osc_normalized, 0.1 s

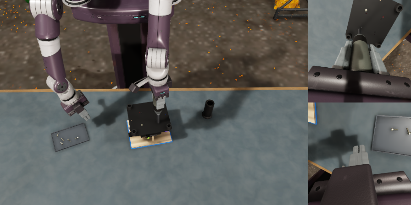R 456 -166 77, 3 28 -96, 56 -80 -22, 2. L 517 138 258, -2 2 -100, -95 -30 1, 36. Base. Camera 1145 117 1101, -59 1 -81, 2 100 -1

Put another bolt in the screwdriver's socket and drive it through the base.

[-0.012, 0.028, 0.019, 0.049, 0.066, -0.187, 1.00, 0.000, 0.000, 0.000, 0.000, 0.000, 0.000, 0.45, 0.000, 0.000, 0.000]
